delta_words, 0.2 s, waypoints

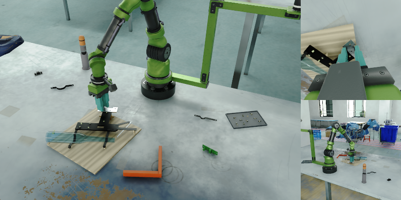R -204 734 942, 1 100 -2, 57 1 82, 24. Camera 787, 0 60 80, 100 0 0

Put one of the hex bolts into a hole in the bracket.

R up 2 away 1
